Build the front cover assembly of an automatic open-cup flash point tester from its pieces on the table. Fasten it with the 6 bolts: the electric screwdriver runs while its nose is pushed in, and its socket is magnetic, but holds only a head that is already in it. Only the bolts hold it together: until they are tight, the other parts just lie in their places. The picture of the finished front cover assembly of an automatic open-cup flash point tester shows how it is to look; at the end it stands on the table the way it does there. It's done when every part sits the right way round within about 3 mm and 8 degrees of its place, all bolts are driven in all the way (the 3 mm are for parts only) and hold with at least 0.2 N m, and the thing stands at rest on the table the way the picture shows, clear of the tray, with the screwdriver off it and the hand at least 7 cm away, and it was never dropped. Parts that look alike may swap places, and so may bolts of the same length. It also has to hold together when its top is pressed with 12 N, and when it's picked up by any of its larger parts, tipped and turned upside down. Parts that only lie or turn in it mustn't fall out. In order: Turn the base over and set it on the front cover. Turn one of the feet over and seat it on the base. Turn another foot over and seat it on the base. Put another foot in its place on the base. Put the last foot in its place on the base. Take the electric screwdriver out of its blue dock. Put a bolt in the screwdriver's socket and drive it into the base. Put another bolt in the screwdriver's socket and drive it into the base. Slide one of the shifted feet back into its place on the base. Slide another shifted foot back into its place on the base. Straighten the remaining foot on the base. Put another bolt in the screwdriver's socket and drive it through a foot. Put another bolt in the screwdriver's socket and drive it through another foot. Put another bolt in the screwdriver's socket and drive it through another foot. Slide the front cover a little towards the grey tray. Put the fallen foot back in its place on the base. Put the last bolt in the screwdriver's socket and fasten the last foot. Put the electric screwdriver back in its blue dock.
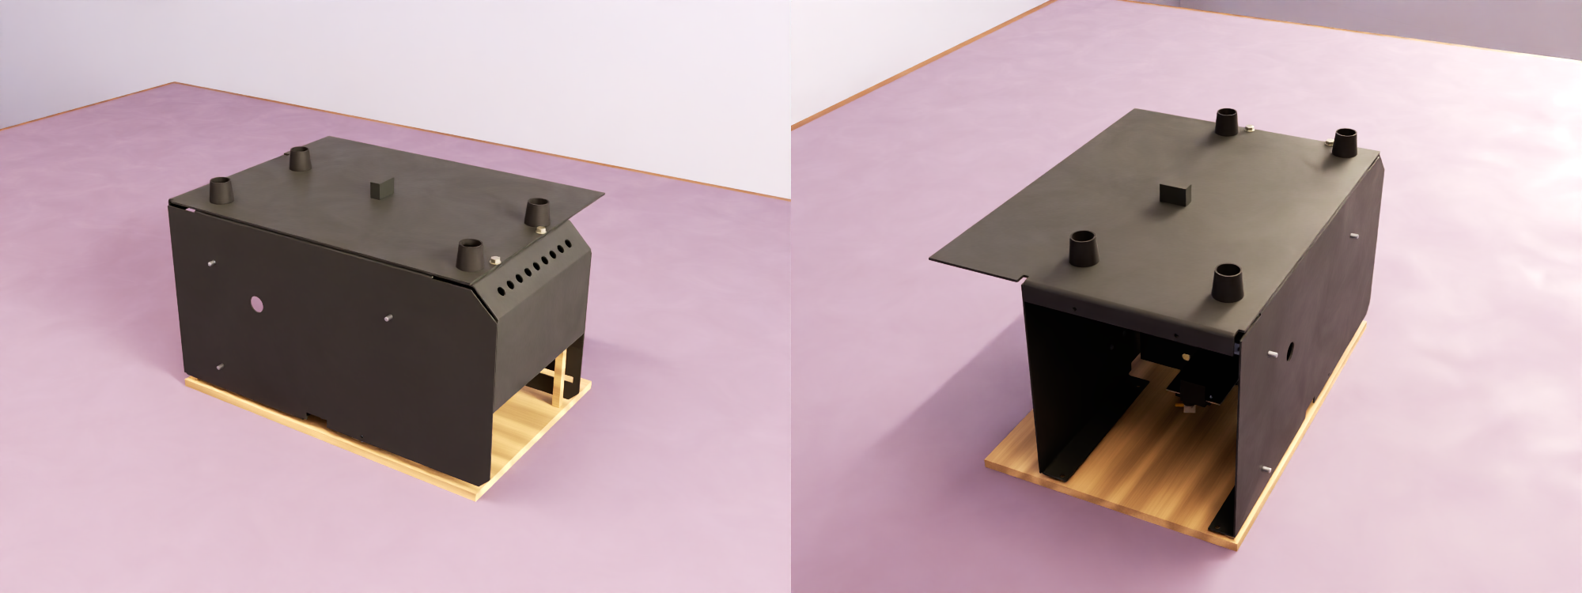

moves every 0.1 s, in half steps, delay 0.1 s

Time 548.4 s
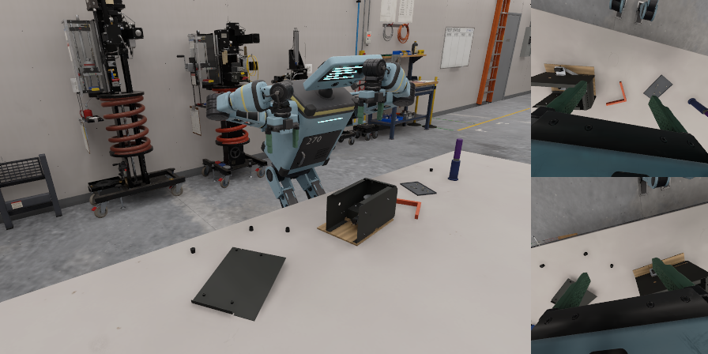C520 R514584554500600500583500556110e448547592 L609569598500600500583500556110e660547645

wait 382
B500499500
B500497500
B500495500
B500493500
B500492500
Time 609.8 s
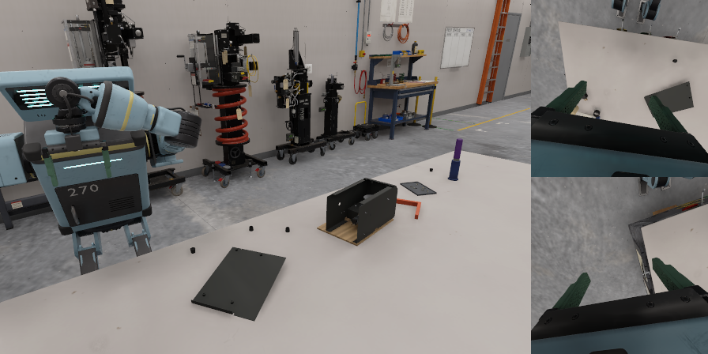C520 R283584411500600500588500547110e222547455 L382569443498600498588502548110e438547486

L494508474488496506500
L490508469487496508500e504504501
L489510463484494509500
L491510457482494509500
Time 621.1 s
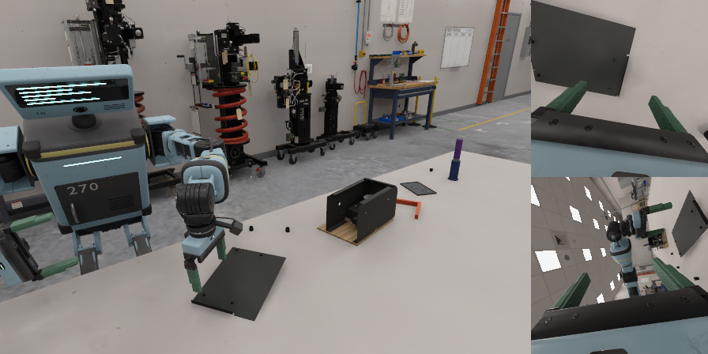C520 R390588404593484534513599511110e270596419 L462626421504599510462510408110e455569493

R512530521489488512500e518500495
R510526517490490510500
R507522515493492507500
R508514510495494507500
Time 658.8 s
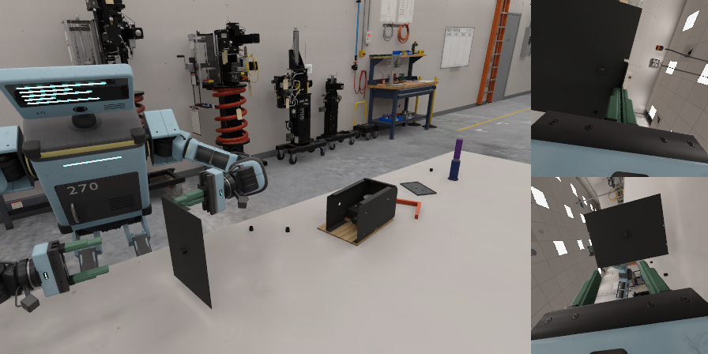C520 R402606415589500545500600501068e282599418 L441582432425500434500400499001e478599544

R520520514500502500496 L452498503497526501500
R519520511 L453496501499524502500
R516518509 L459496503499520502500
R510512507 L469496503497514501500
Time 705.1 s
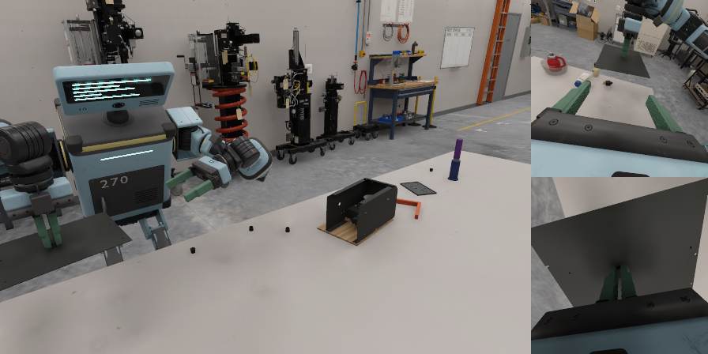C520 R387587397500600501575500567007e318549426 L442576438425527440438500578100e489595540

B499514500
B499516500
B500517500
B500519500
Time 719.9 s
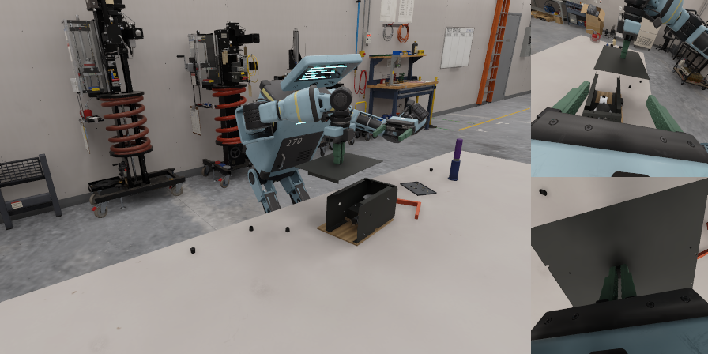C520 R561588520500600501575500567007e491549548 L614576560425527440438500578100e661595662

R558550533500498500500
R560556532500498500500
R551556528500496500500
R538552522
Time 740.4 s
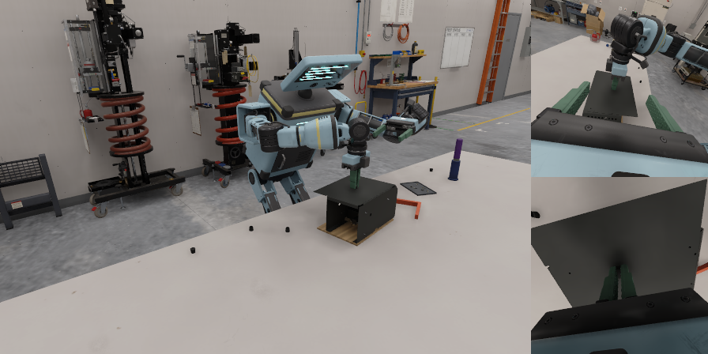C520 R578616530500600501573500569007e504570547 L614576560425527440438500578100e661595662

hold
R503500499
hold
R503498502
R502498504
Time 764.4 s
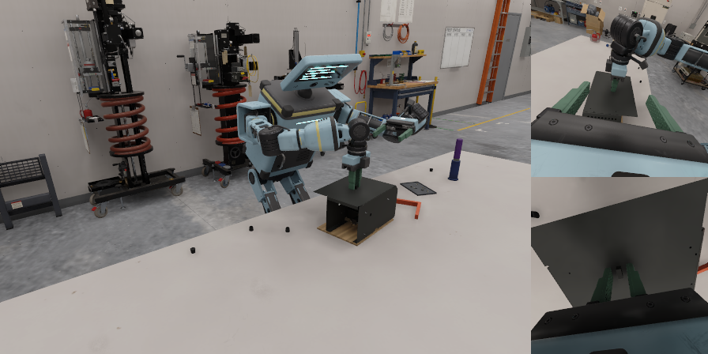C520 R578616530500600500573500569025e504573547 L614576560425527440438500578100e661595662

R479468495497514498500 L531518526504474498500
R459462489495522497500 L546528539506460495494
R434466479493534495500 L558534550507448493500
R414476472492544494500 L566538556509444494493
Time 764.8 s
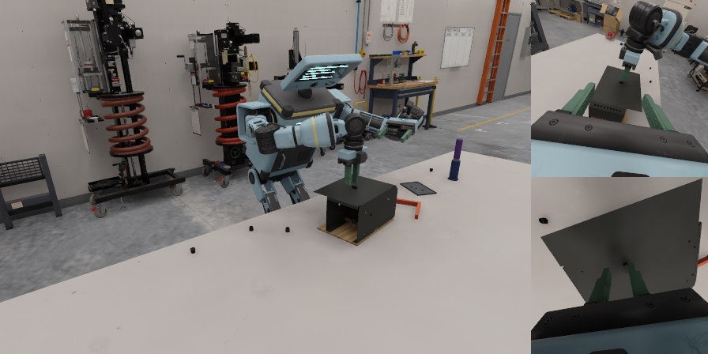C520 R575611529501600499577500563030e499570546 L619579564435530430427499568083e666595674

R403488467489550495500 L568538559511442495500
R402496466491550496503 L566536560512442496494
R402500466490548498500 L568536559511442498500
R399500467490548498500 L573532560511440498494
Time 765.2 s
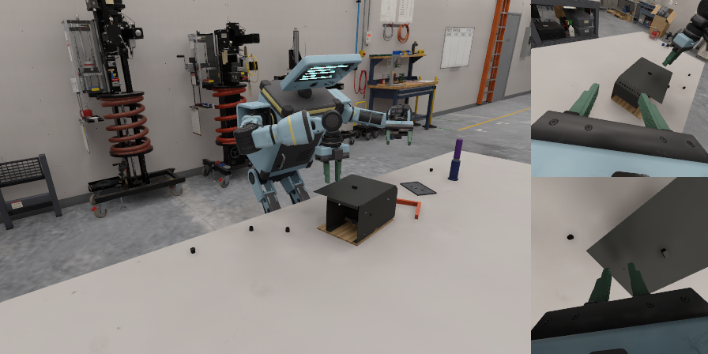C520 R554607522503599490595500530033e479570545 L635588578476540411404500526070e671590697

R396500467488550499497 L573532563512440501500
R396500467487550501500 L572534565512440501494
R396500467489550502500 L575538567512438504500
R396498467489550502500e435492523 L573538567512438504494e497498522
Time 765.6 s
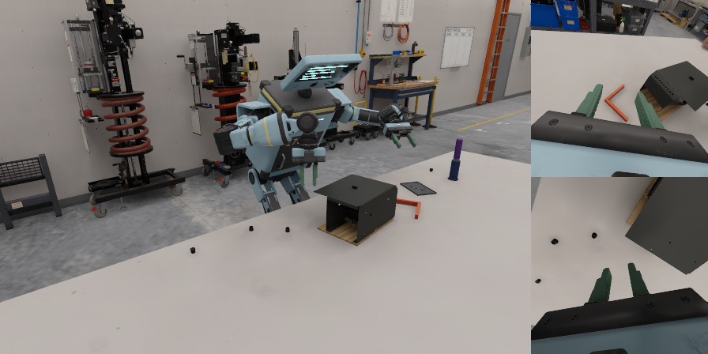C520 R531607515498598480600500492030e461571548 L651596592516547413402500482058e670590709

R396498467489550505500 L571538569511438505500
R398500468489548505500 L570536571511440505493
R397504470491550506505 L571538573512440508500
R396502472490550508503 L566538573510438510500
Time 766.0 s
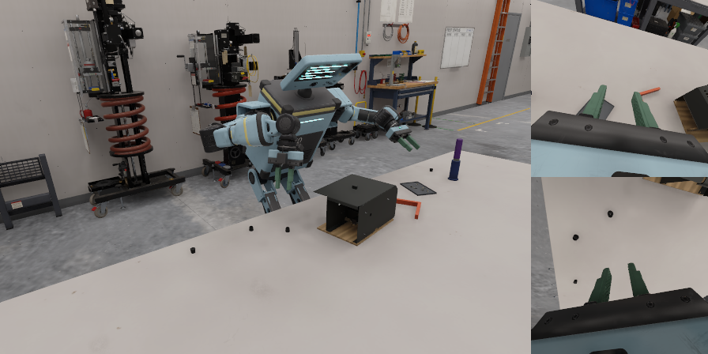C520 R509606508488596475590500456030e447570553 L666604607549554432419499441045e669590714

R396500472490550508500 L564542576510438510500
R398502471492550509500 L562540575508440510500e500502500
R397502473492550512500 L563540578506438512500
R397504477492548512500e477496516 L561538577506438512500
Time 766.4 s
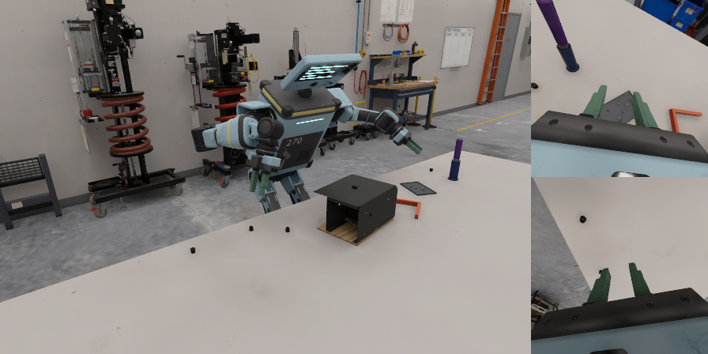C520 R486607502473593476567500426033e439571558 L680612623569562462453499412045e669590715

R398510475493548510500 L559538577506440512500
R399520474495550511500 L556540578504440512500
R402532476496550512500 L552540575501440513500
R409538481496550512500 L552536572499440512500
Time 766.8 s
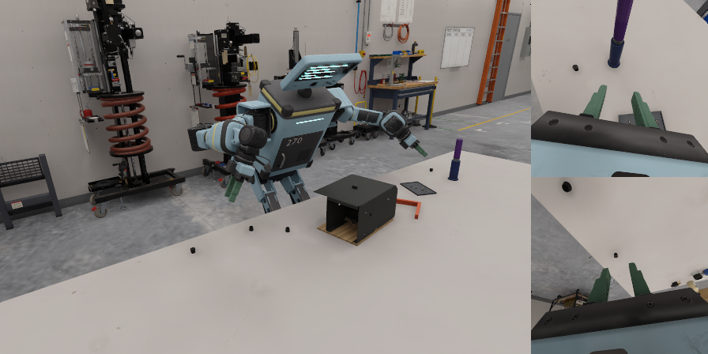C520 R463609496458589485535501406033e435571561 L693620640573569497497500400045e668591717

R417552484498550513500 L549534570499444512500
R427564483498548513500 L544532562499448509500e501496506
R436576487499548512500 L537528552497456508500
R448584491501548513500 L527520538498468506500e501492503
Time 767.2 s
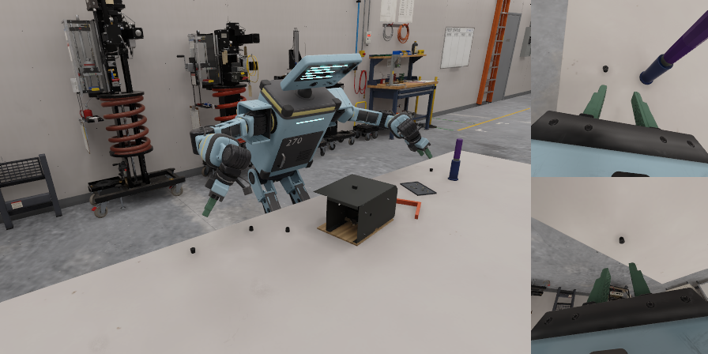C520 R445620492447585502497501400033e438574559 L703628655562574526539500408045e668591718

R460586494502546511500 L519512525499478504500
R470584494503540509500 L513508514499488502500
R481570496502528508500 L505504506499494502500
R491550499499516504500 L501500503500498500500
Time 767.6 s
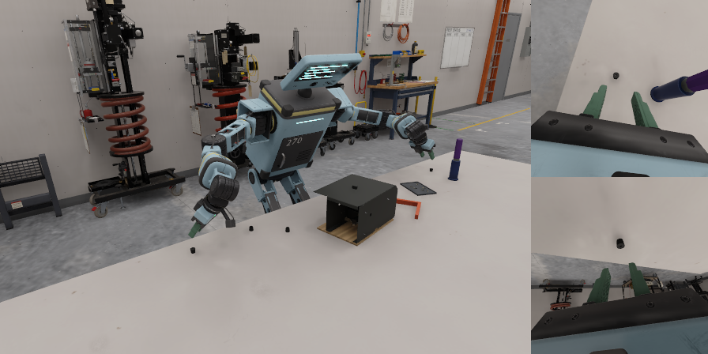C520 R434638491445580523463501407033e450582553 L708631661554577535555500416045e668590719

R496534499499508502500
R500520500
R501510498
hold
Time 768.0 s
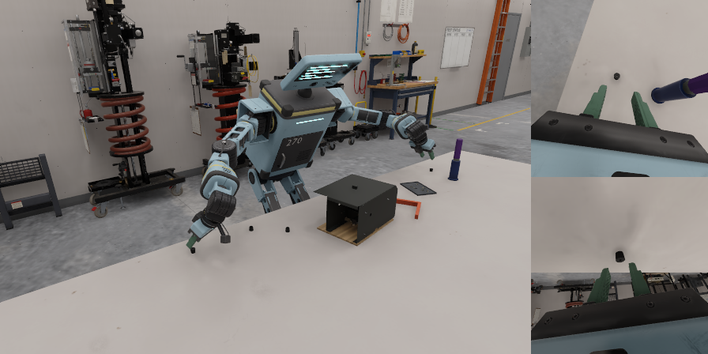C520 R433646491445579528455500411033e458586551 L708631662553577536555500417045e668590719

hold
hold
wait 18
R500502500
R501506498
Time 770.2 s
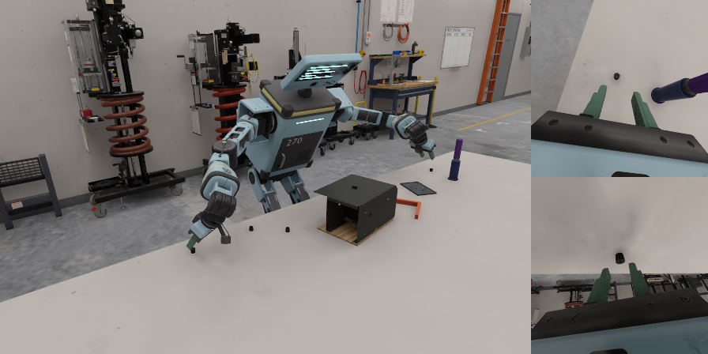C520 R433647491445579527455500410033e458586551 L708631662553577536555500417045e668590719

R501510498
R499510497
R501510496
R501510496
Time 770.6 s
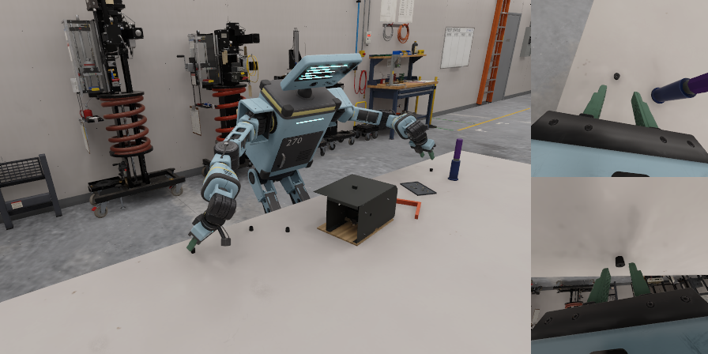C520 R433648490445579527455500411033e460587550 L708631662553577536555500417045e668590719

R499510497
R499510497
R499510497
R500510500
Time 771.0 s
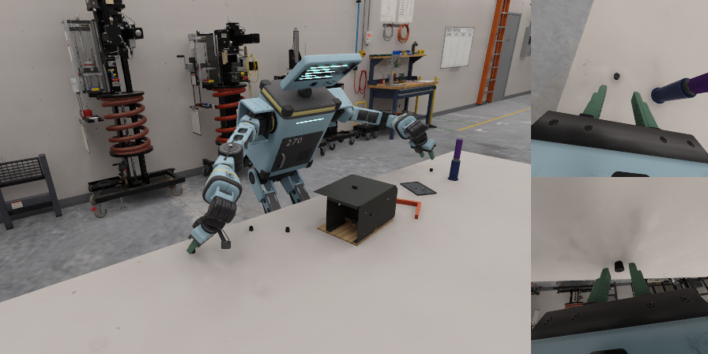C520 R433651490445579527455500411033e464589549 L708631662553577536555500417045e668590719

R500510500
hold
R501504498
R501504498
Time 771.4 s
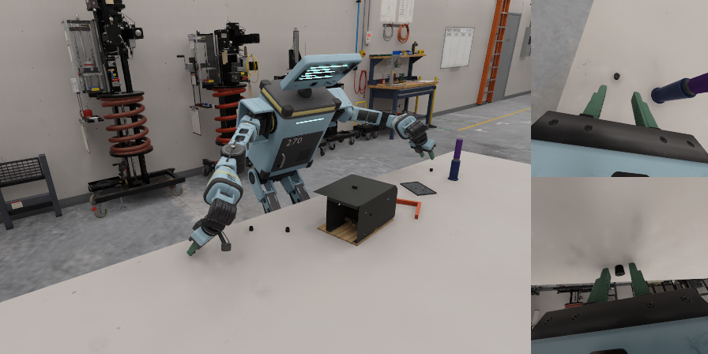C520 R433652489445579527455500411033e466590549 L708631662553577536555500417045e668590719

R500506500
Re504502498
R500500500
hold
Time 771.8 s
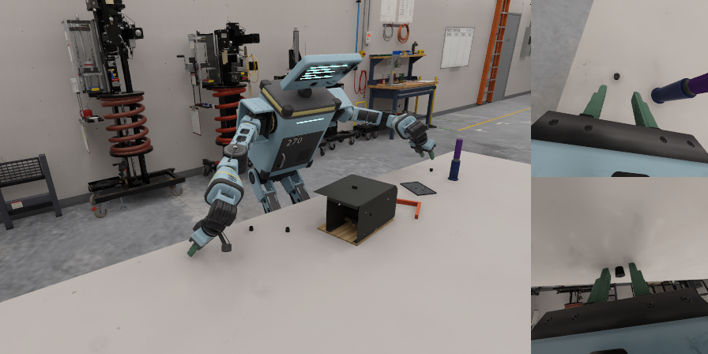C520 R433653489445579527456500410033e468590549 L708631662553577536555500417045e668590719

hold
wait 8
R497500501
R496498502500500500497
hold
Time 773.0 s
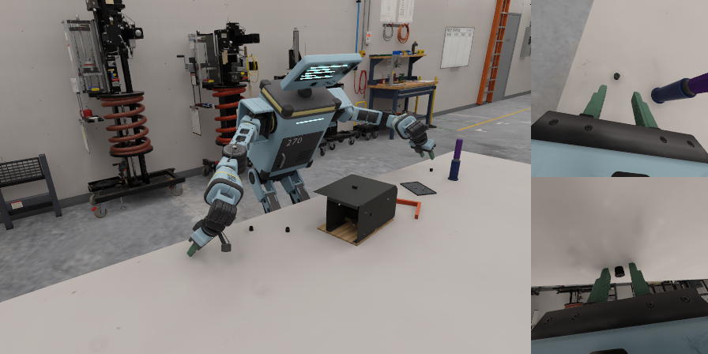C520 R433653489445579527455500410033e467590549 L708631662553577536555500417045e668590719

R500500500500500500497
R501500498500500500497
R500500500500500500497
R500500500500500500497
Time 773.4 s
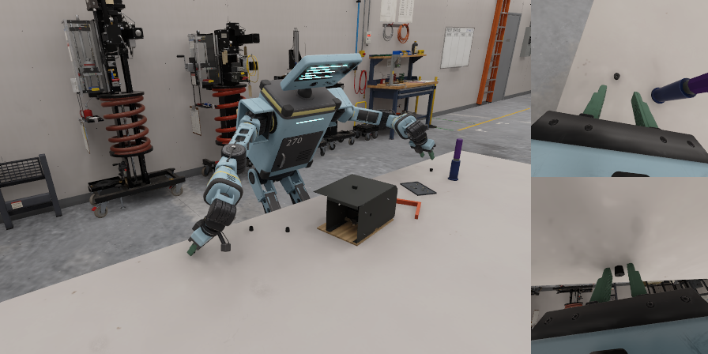C520 R433653490445579527455500410027e466590549 L708631662553577536555500417045e668590719

R500500500500500500497
R500500500500500500497
R500500500500500500497
R500500500500500500497
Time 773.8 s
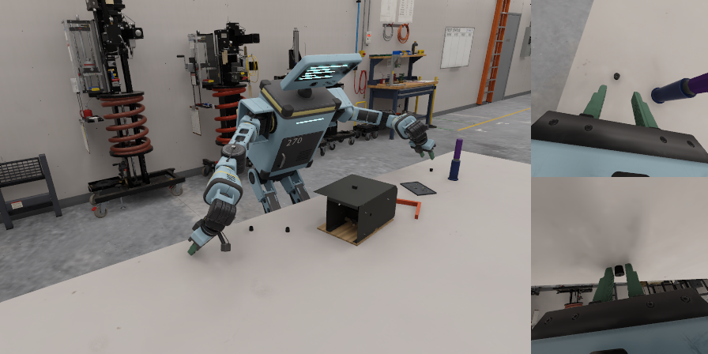C520 R433653490445579527455500411020e466590549 L708631662553577536555500417045e668590719

R500500500500500500497
R500500500500500500497
R500500500500500500497
R500500500500500500497
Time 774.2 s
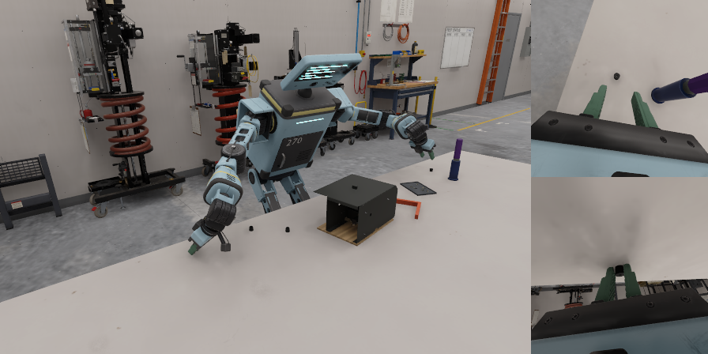C520 R433653490445579527455500411016e466590549 L708631662553577536555500417045e668590719

R500500500500500500497
R500500500500500500497
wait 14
R501496498499500497500
R503490499498500496500
R503484499494500488500
R501480498488500475500
R501482498482500463500
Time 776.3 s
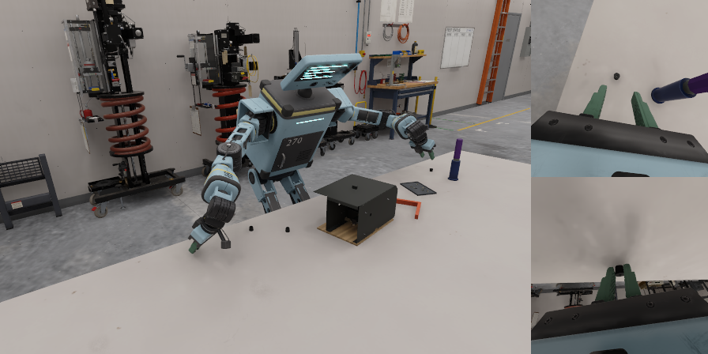C520 R433651489448582525456500410016e460588550 L708631662553577536555500417045e668590719

R503488499479500454500
R502494501475500449500
R499498502474500446500
R496500502473502445500
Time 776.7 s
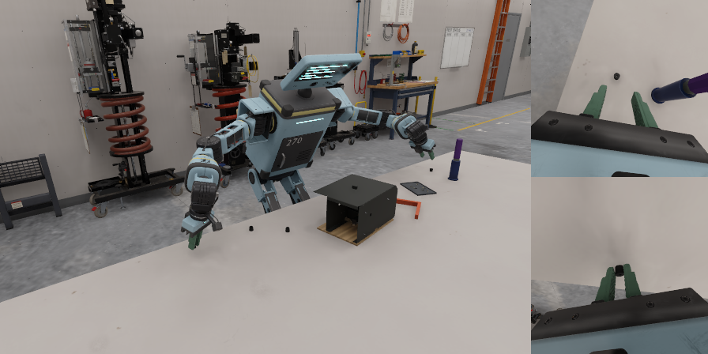C520 R434648489477597511456500410016e440582559 L708631662553577536555500417045e668590719

R499502502473502445500
R499500502473500445500
R500500500473500445500
R498502499474500446500
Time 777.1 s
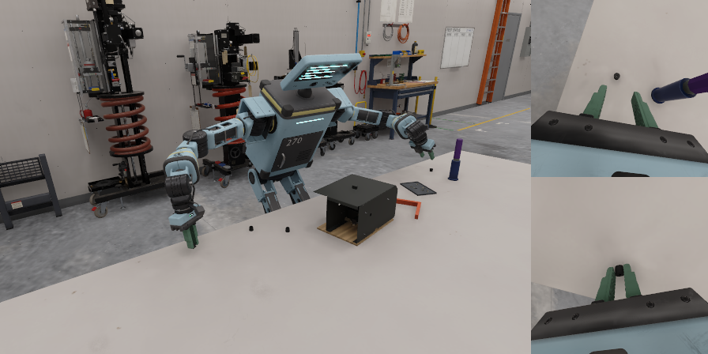C520 R434648490512599494455500410016e425578570 L708631662553577536555500417045e668590719

R496504499473500447500
R496506499475500451500
R497508498478502458500
R498512499484502467500
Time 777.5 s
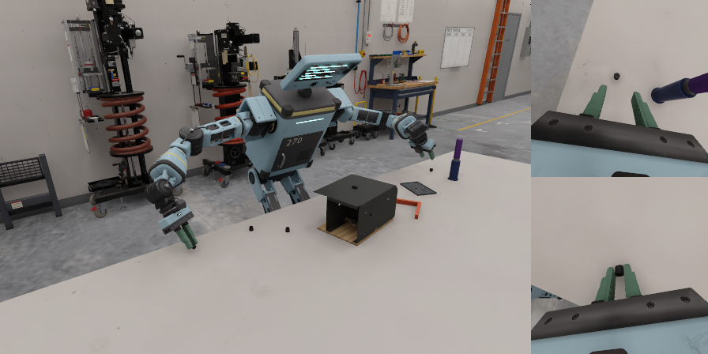C520 R433648490548584477456500410016e421578574 L708631662553577536555500417045e668590719

R498512499489500480500
R500508500494500491500
hold
hold
